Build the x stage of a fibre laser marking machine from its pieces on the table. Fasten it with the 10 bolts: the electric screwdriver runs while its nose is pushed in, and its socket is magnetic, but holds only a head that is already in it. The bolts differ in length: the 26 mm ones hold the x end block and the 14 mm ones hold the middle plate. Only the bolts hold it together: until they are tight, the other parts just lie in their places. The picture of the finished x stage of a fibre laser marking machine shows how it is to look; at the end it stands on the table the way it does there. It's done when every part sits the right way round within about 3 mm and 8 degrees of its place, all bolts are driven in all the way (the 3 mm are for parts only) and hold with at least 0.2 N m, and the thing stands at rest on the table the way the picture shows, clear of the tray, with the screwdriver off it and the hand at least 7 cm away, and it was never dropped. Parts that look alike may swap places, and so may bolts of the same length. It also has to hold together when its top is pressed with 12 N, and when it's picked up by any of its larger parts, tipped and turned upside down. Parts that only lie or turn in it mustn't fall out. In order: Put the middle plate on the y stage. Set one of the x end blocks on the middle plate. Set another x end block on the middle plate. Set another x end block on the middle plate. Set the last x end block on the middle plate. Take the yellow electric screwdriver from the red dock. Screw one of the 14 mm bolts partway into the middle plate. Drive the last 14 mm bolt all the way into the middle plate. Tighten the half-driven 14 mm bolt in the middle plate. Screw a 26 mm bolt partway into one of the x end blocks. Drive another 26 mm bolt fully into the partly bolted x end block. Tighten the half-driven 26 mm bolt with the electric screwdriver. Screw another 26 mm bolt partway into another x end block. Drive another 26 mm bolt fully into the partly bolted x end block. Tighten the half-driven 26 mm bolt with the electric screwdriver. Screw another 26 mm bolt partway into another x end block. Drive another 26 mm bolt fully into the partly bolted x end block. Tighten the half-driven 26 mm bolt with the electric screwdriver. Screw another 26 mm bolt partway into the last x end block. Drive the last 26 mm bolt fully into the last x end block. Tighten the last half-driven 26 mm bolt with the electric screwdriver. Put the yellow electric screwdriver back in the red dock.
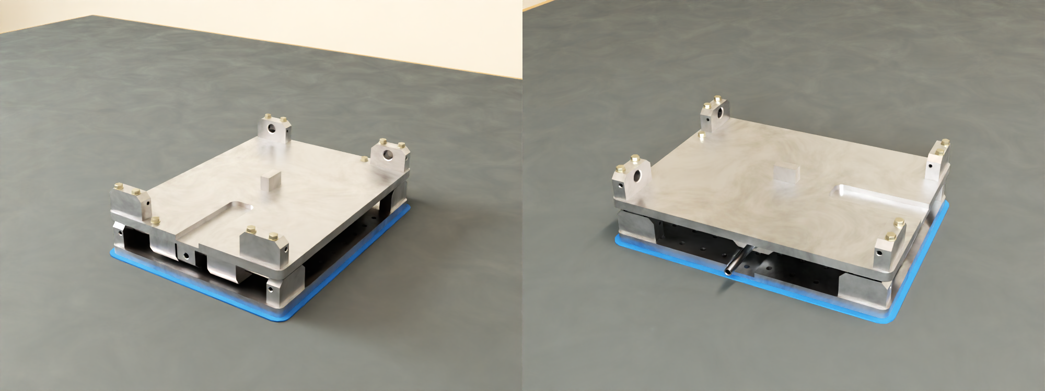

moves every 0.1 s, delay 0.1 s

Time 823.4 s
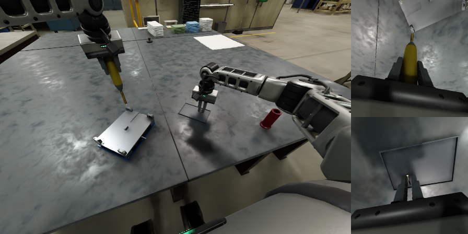C548 R535615366500600500409500542011e583551313 L441558361486595527412500453034e421506280 E482547

hold
hold
hold
hold
hold
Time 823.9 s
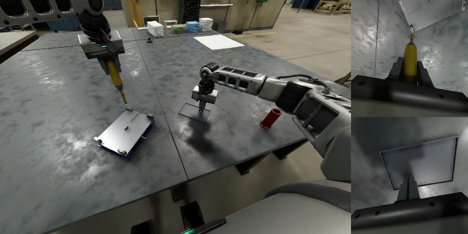C548 R535615366500600500409500542002e583551313 L441558361486595527412500453034e421506280 E482547

hold
hold
hold
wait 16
R499497498498501500500 L500501500
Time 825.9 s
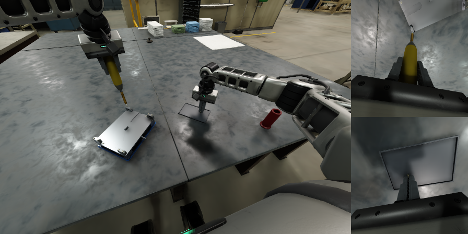C548 R535615366500600500409500542002e583551313 L441558361486595527412500453034e421506280 E482547

R495488494496503501500 L500504500
R488482489493506504500 L500506500
R481484483489509507500 L501505500
R475488478485513509500 L501504500
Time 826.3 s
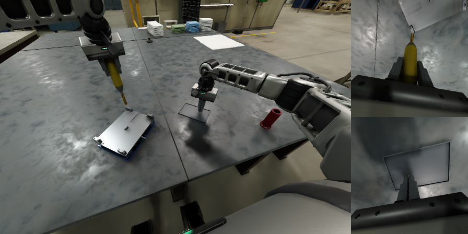C548 R531610363495600492412500548002e582550314 L441560362486595527412500453034e421507280 E482547

R471489475483515511500 L501504500
R468489473483516513500e498504499 L500503500
R466490472483517514500 L500502500
R465490473483517516500
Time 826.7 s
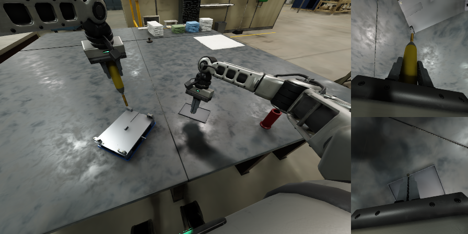C548 R518605352474592471425500567002e581553314 L441562362486595527412500453034e421508280 E482547

R465490474484517518500
R466489475486517518500
R466488476487517519500
R466489477489517519500
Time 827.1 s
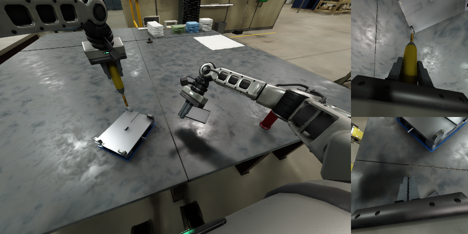C548 R503601340444574463445500584002e585560309 L441562362486595527412500453034e421508280 E482547

R466490479491516519500
R469493482493513516500
R473497485495510513500
R481499490497506508500 L499501500
